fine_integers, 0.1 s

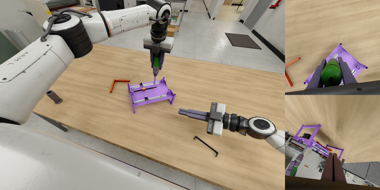R 451 -81 105, 23 88 -41, -94 10 -31, 2. L 642 102 212, 21 -2 -98, -9 -100 0, 37. Base. Head 18 50. Camera 142 24 541, 61 20 -76, 32 -95 0
45132,-8143,10525,-15202,13729,6162,171,64199,10247,21242,31128,-1385,3300,3670,0,0,0,3207,8669

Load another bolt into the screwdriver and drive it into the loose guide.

43715,-4546,9384,-12890,14356,8084,42,64195,10276,20695,31112,-1373,3207,0,-1,-2,-1,3207,8669
